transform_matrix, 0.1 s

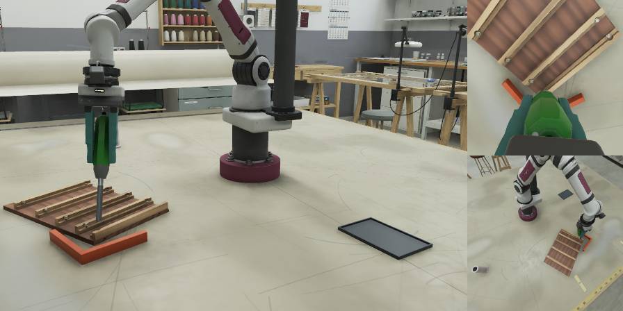R 434 193 148, 10 16 -98, -93 36 -4, 29. Camera 574 1058 379, -43 -87 -26, -90 44 0
matrix: -0.349 -0.932 0.100 0.434 -0.919 0.361 0.160 0.193 -0.186 -0.036 -0.982 0.148; gripper: 0.029

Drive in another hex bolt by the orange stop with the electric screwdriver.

matrix: -0.165 -0.975 0.152 0.432 -0.977 0.183 0.113 0.196 -0.138 -0.130 -0.982 0.155; gripper: 0.000
